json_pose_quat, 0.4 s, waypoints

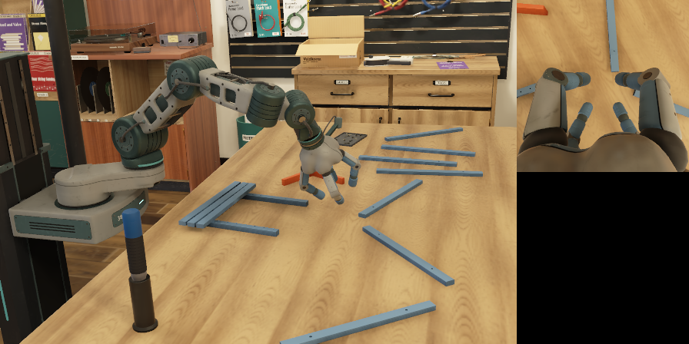R 726 101 854, 24 44 -87, 35 -87 -34, 63, tips 0 -41 157, 41 0 157, 0 41 158, -41 0 157. Base. Camera 1007 -1332 1400, -30 90 -32, 95 30 -5
{"arm": {"position": [0.726, 0.101, 0.854], "rotation": [0.205, -0.954, -0.149, -0.160], "gripper": 0.063, "thumb": [0.000, -0.041, 0.157], "index": [0.041, 0.000, 0.157], "middle": [0.000, 0.041, 0.158], "ring": [-0.041, 0.000, 0.157]}, "base": [0.000, 0.000, 0.000]}

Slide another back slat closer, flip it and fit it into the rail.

{"arm": {"position": [0.780, 0.135, 0.838], "rotation": [0.258, -0.938, -0.129, -0.194], "gripper": 0.064, "thumb": [0.000, -0.042, 0.157], "index": [0.042, 0.000, 0.157], "middle": [0.000, 0.041, 0.157]}}
